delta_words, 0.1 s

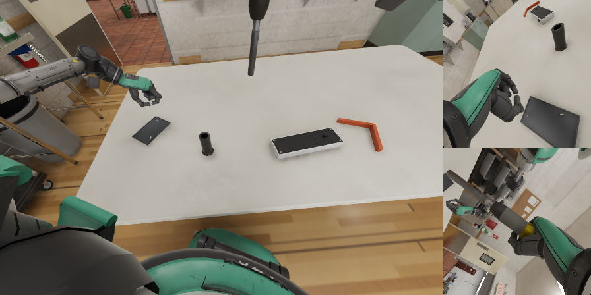R 12 -22 318, -58 8 81, -81 7 -59, 0, tips 35 61 104, 19 35 71, 5 35 71, -9 30 66, -21 29 64. L -301 378 484, 6 100 -3, -95 5 -31, 0, tips 18 -37 104, 19 -56 105, 7 -43 72, -10 -40 64, -21 -39 58. Base. Head 20 46. Camera 491, -5 82 58, 100 6 0

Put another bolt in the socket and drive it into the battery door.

R up 1 tipaway 0t499503499i501509486m500509482r499512486l500509482 L left 11 down 40 away 17 tipaway 1 cw 2 open 4t500504503i498495503m500500502r500500502l500500501 B500500500 E500500
